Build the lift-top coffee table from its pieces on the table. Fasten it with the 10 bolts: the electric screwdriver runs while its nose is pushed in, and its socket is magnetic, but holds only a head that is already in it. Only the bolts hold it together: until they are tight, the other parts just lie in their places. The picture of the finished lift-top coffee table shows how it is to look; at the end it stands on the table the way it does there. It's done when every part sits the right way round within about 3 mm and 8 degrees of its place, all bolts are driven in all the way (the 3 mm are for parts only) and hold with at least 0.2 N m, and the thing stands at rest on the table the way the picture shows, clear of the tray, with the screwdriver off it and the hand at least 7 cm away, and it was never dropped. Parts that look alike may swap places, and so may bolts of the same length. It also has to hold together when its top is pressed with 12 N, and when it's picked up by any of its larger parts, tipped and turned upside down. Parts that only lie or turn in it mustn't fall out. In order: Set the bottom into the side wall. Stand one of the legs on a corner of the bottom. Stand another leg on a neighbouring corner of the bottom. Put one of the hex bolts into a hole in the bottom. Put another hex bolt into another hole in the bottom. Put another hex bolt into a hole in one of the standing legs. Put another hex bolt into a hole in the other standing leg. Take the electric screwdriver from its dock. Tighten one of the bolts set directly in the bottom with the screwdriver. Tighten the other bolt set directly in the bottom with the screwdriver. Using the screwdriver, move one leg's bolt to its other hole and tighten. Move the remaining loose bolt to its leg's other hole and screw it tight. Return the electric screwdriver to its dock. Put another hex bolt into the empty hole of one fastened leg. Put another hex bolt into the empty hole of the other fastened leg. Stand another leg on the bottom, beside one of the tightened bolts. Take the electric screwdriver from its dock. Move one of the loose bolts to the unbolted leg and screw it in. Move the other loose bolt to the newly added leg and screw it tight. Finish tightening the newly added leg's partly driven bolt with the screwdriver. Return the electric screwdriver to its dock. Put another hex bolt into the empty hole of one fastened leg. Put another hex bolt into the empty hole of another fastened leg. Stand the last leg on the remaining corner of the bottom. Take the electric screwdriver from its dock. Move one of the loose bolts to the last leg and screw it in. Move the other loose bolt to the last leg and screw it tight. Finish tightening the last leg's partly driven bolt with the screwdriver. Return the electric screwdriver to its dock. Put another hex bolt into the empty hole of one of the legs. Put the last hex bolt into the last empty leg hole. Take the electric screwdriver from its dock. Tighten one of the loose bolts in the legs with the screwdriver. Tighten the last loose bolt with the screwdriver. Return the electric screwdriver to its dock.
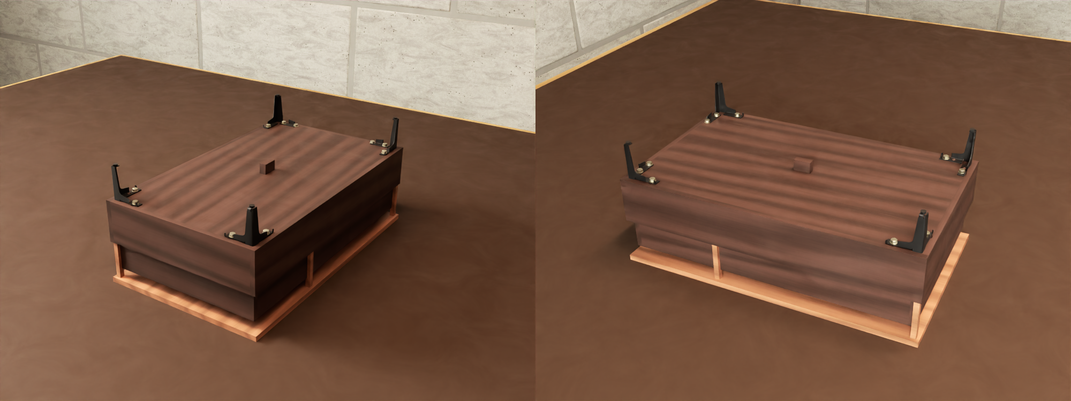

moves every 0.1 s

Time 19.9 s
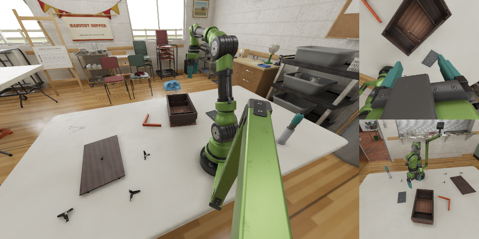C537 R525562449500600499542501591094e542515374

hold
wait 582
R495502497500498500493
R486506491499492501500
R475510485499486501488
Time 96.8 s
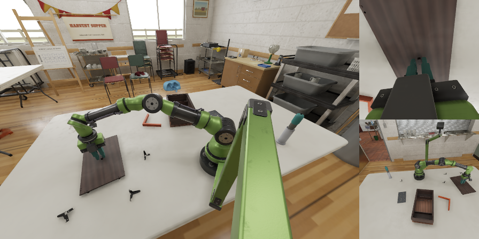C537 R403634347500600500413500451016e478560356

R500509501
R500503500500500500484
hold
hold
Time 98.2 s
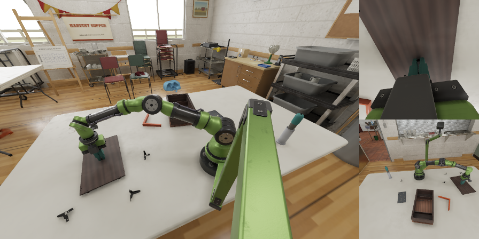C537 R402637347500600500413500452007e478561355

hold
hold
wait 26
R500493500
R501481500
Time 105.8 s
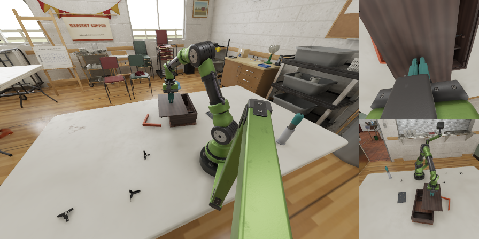C537 R490605437500600500599500516007e523520373

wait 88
R502499503
R507499510500500501500
R513499517500500502500
R516500521501501502500
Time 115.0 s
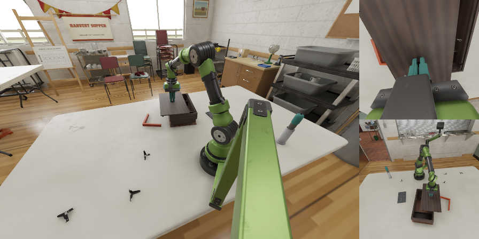C537 R492604441498600500599502517007e524520375

R517500523501501502500
R517499524501500502500
R517500523501500503500
R517500523
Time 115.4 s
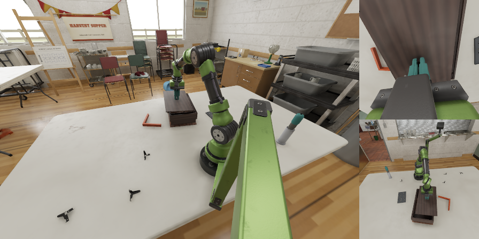C537 R500605451495600501599505516007e526522380

R515502520501501502500
R509508512
R503511505
hold
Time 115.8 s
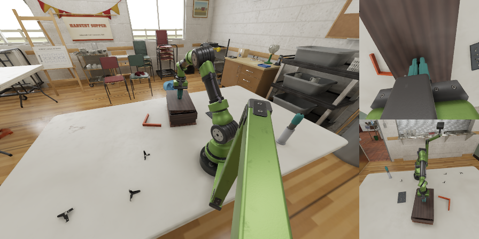C537 R504608457493600502599507515007e527525385

R500501500
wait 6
R500500500
R500502500
R500503500500499500500
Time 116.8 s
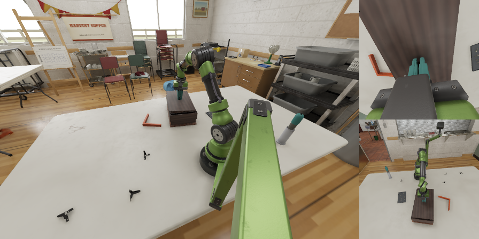C537 R504608457493600502599507515007e527525385

R500503500
R500503500
R500503500501500500500
R501503499
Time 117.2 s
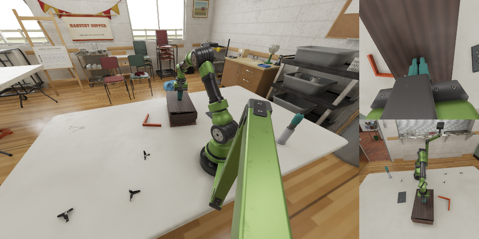C537 R504610457493600502598507516007e526525385

R501502498
R501501498
R501499497
R501499498
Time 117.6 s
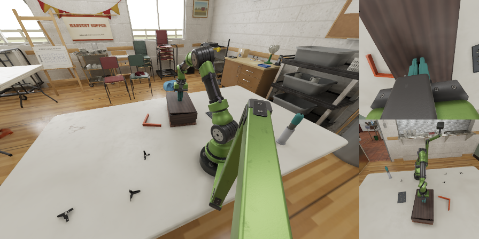C537 R505611456493600502598506516007e527525384

R501501498498500499500
R501503498497500499500
R502503498497500499500
R503502498
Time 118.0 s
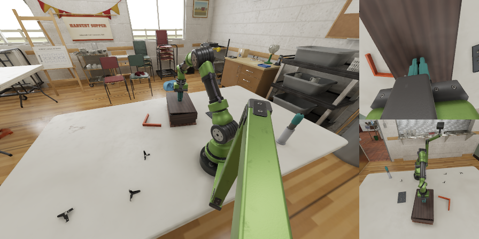C537 R504611456493600501598506517007e526525385

R504502499498501499500
R504502499
R504502499
R504502498
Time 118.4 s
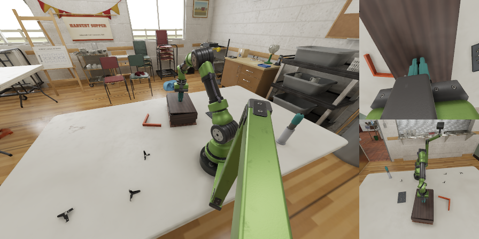C537 R505612456494600500599506516007e526526386

R504502498
R504503498500500498500
R503504498500500497500
R503504498500500497500
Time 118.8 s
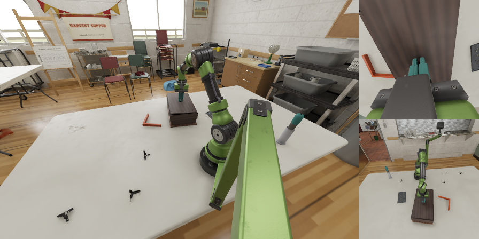C537 R506612456496600500599504516007e526526386

R503504498500500497500
R502504499500500497500
R502504499500500497500
R501503499500500497500
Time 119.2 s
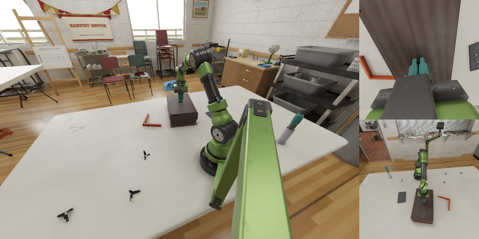C537 R506614455499600501599501516007e525526386

R501503500499500497500
R500503500
R499504501
R497504502
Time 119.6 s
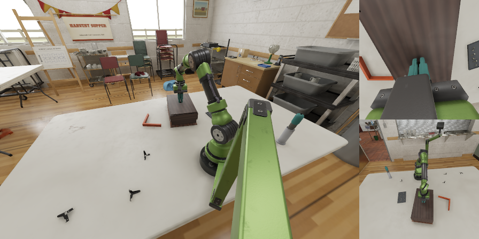C537 R506614456502600500599498516007e524527386

R496503502
R496500503
R495501503
R496502502501500501500
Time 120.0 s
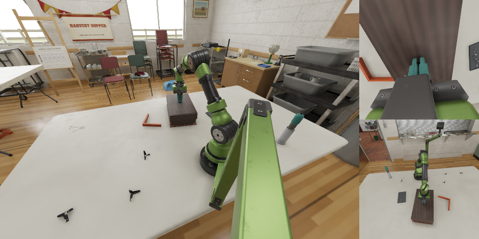C537 R505615456502600499599498516007e523528387

R497502501501500502500
R497502501
hold
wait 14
R497501498500498501500
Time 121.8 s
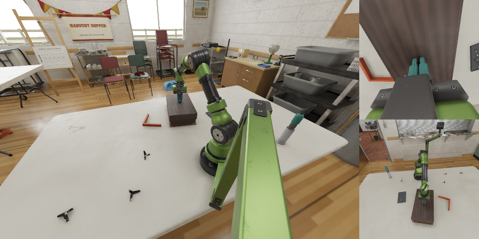C537 R505615456501600500599499516007e523528387

R496501494500497501500
R494501488500495500500
R494502484499494500500
R495502484499493500500
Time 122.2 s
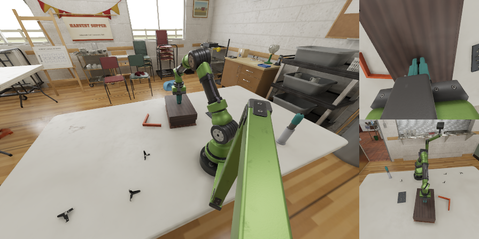C537 R503615453500600501598500521007e524526385

R496501483499493500500
R495501483499493500500
R496501484499493500500
R496501484499493500500
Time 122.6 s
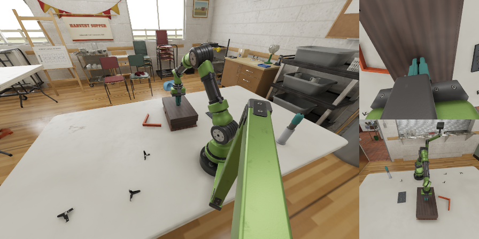C537 R501615447500600501595500530007e524523381

R496501483499493500500
R496501483499493499500
R496501483499493499500
R496501483498493500500
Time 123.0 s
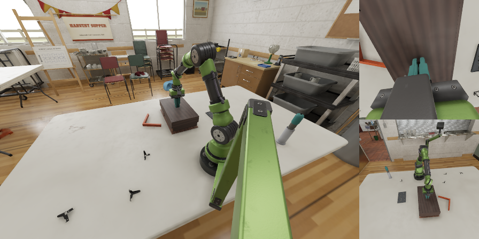C537 R500615440500600501593500538007e525521377

R496501483498493500500
R496501483499494499500
R496501485499494499500
R497501490
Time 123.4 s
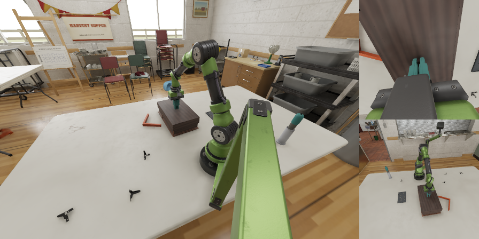C537 R498615435500600501590500544007e527519374

R498501494
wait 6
R499501497499498500517
hold
R499501497499499500500
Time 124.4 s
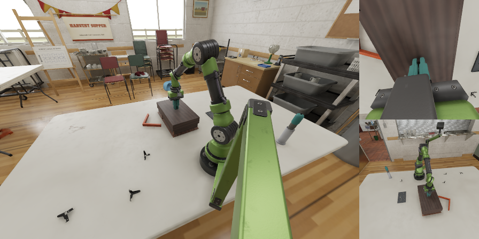C537 R498615435500600501589500545007e527519373

hold
hold
hold
hold
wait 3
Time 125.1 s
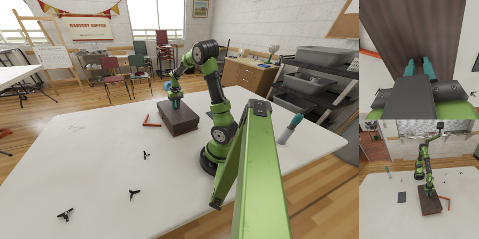C537 R498615434500600500589500545024e527519373

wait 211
R500497500
R499487500
R495481496500498500503
R485487487501495500500
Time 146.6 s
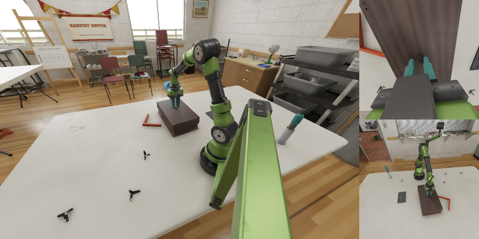C537 R497612434500600500589500546024e528517371

R474497477501492500500
R466503471502489500500
R464505468502487500492
R464506464502487501500
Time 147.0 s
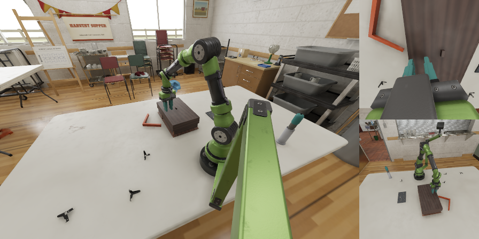C537 R484611422500600503580498559027e526516366

R466505462502487501500
R469505459502486501500
R472505458502486502500
R474505457502487502500
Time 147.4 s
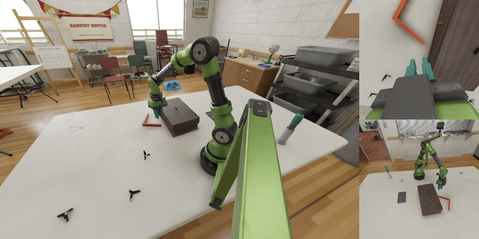C537 R470613405497600506567497574019e524515361

R475505455502487502496
R477504454502486502500
R480504453502486502500
R483504451501486503500
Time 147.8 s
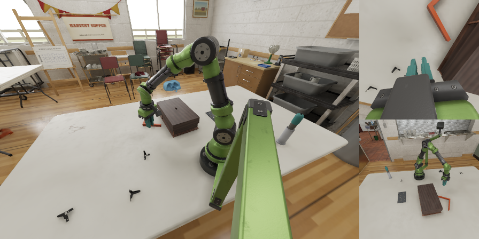C537 R460615385493599509550496586015e523515355

R485505450501486503500
R488505450501486503500
R491505449500485503503
R494504448500485503500
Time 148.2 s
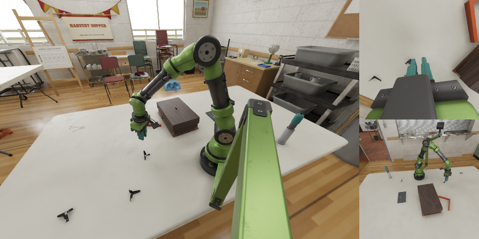C537 R455617366488599508534496594015e523514350

R497503448500486503497
R500504448500486503500
R502505448499485503500
R506506448499484503500
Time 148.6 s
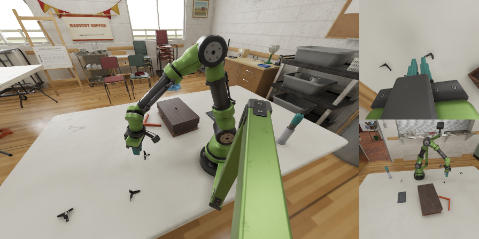C537 R454619340481598504509497600012e524513345

R509506448499485503500
R513506449498485503500
R515507451498485503500
R515509456498486502500
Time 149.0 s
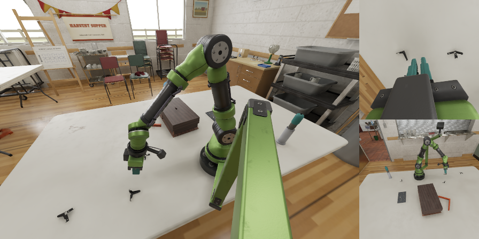C537 R459622318476597498486499599012e525513340

R513513465499489502500
R506520480499494501500
R501522493
R500513499
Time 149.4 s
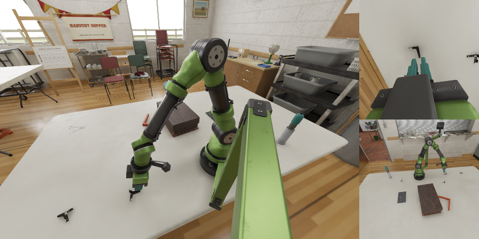C537 R462630309475597494476500597012e520515336

hold
R500500501
hold
hold
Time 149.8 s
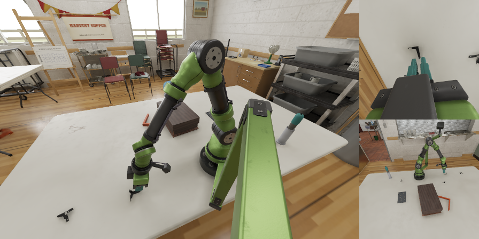C537 R462630309475597494476500597012e520516336

hold
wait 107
R497505500
R495510499499500499500
R494514498
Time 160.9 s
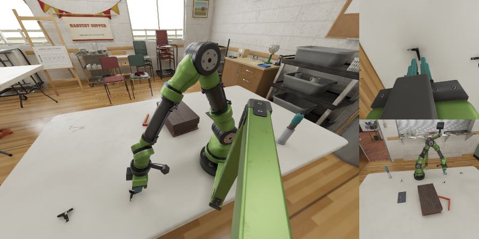C537 R461633309476597493476501597012e518517336

R494516499
R495514499
R496510500
R498506499
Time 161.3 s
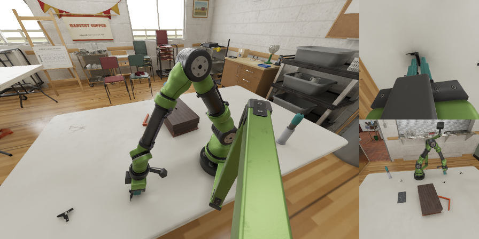C537 R458639308476597493476501597012e512520334

R500502499499500500488
hold
hold
hold
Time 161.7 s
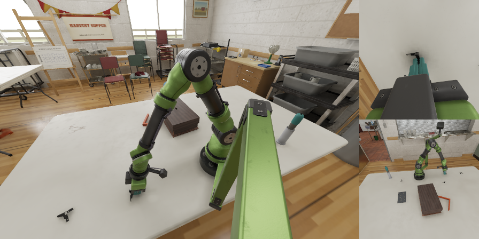C537 R458639308476597492476502597005e512520334

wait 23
R500499501
R500489502501500500500
R501478504
R499474515504500499500
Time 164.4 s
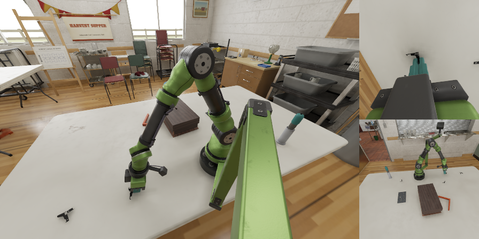C537 R459634309476597493476501597005e515518336

R498475528507500497500
R497474538509500496500
R498473543511500496500
R499474547512500495500
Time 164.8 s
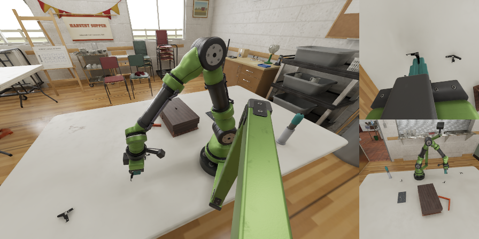C537 R458623324481598505476490597005e523514341

R499475550512499493500
R499478552511499492500
R500480552511500492500
R501482552512500491500
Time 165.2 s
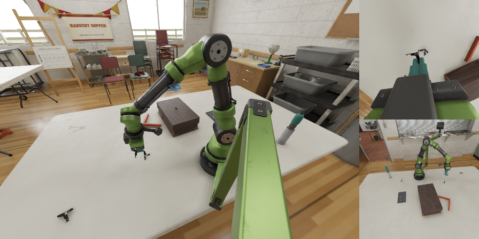C537 R458614343490598519473479594005e526513344

R502484553511500490500
R504485553510500489500
R505485553510500489500
R506485553510500488500
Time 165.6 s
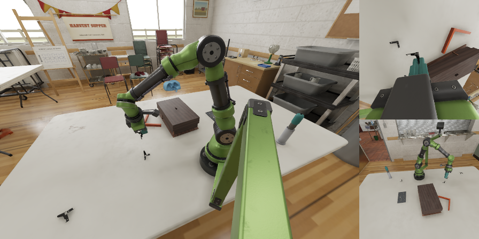C537 R459606368507593535469468590005e523514346

R507486552509500487500
R508487552508500487500
R510489553508500486500
R512489553507501486500
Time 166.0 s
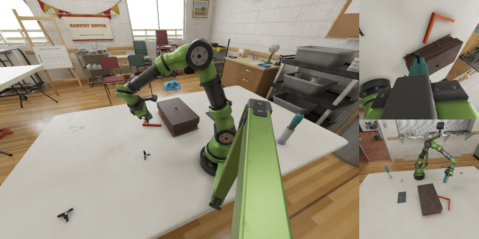C537 R463600391525585546462465586005e517517350

R513489553506501486500
R514491552505501485500
R515494552505501485500
R517495552504502485500
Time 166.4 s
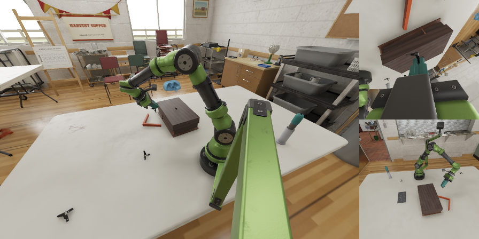C537 R469596414543574551456468584005e510522356

R519495551504502484500
R520496551503502484500
R519498550502502485500
R520499549501503485500
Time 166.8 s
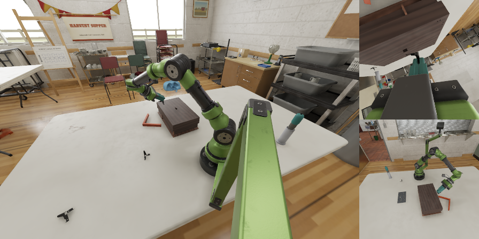C537 R478595436561560552452476585005e501530364

R522500548501503484500
R523503547501503484500
R523505546500503485500
R524506545499503485500
